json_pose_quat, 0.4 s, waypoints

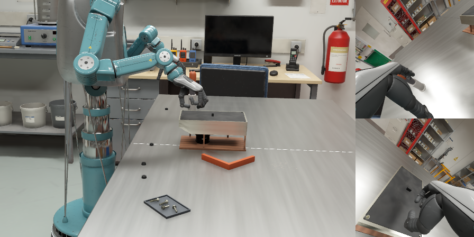R 357 -460 899, 6 -1 -100, 88 -47 5, 13, tips 18 27 106, 17 67 108, 6 44 74. L 346 -15 942, 0 0 -100, -100 0 0, 96, tips 15 12 123, 21 -106 124, 4 -106 125. Base. Camera -12 -2102 1323, 18 95 -26, 98 -18 2
{"right": {"position": [0.357, -0.460, 0.899], "rotation": [0.019, 0.856, 0.516, 0.021], "gripper": 0.013, "thumb": [0.018, 0.027, 0.106], "index": [0.017, 0.067, 0.108], "middle": [0.006, 0.044, 0.074]}, "left": {"position": [0.346, -0.015, 0.942], "rotation": [0.001, 0.707, -0.707, 0.000], "gripper": 0.096, "thumb": [0.015, 0.012, 0.123], "index": [0.021, -0.106, 0.124], "middle": [0.004, -0.106, 0.125]}, "base": [0.000, 0.000, 0.000]}

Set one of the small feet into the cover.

{"right": {"position": [0.262, -0.459, 0.885], "rotation": [0.022, 0.927, 0.375, 0.011], "gripper": 0.014, "index": [0.017, 0.068, 0.108]}}
